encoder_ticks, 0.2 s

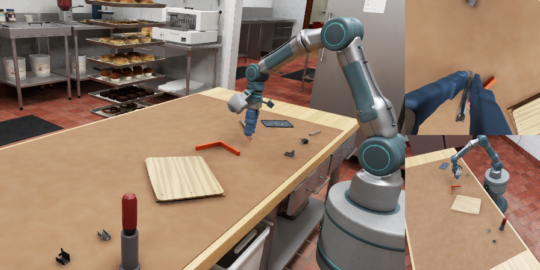R joints 11 27 100 8 56 -25, 560 -76 78, -3 12 -99, -15 98 13, 12. Torso joints 6. Base. Camera -98 1220 609, 53 -77 -36, -81 -59 7
2176,2352,3182,2143,2689,1766,12,6,0,0,2048

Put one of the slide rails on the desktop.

2172,2349,3199,2262,2649,1862,8,6,0,0,2048
